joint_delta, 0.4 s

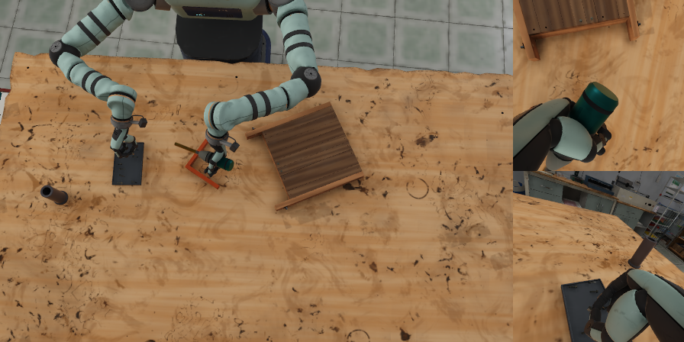R joints 75 68 -39 113 85 -111 144, 635 -238 67, 22 34 -92, 70 -71 -9, 0, tips 15 32 90, 16 43 92, 5 37 58. L joints 110 42 -59 81 -139 100 -1, 711 26 165, 80 -44 -41, 30 -29 91, 0, tips 14 -43 99, 20 -44 104, 4 -34 99. Torso joints 81. Base. Camera 1035 175 1466, -25 -1 -97, -5 100 1

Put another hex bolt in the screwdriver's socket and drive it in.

R427506588530461685346500t500502499i500499499m500501500 L493455493424495459485500t507485491i496519490m500501500 B500500500
